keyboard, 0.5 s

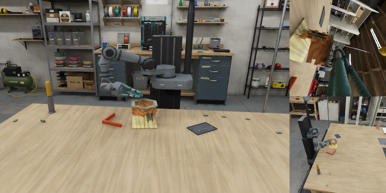R -29 440 1279, 81 1 -59, 52 -49 70, 14. Base. Camera 595, 0 33 94, 100 0 0

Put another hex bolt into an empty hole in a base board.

> d2 r35 s1 i7 q1 j13 z3
